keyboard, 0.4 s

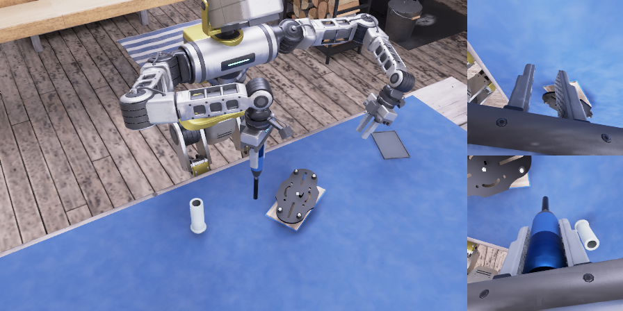R 63 825 886, 2 100 -1, -44 0 -90, 34. L 433 971 1175, -45 89 -13, 28 0 -96, 26. Base. Camera 1854, 0 68 74, 100 0 0

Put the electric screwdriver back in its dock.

R> a86 r22 s9 x34
